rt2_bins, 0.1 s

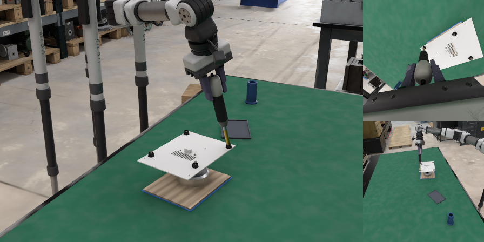R 720 -435 272, 12 29 -95, -47 -83 -31, 34. Base. Camera 1157 -1436 670, -43 81 -40, 88 47 -1

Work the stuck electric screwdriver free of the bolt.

0 128 127 127 129 128 127 198 128 128 128
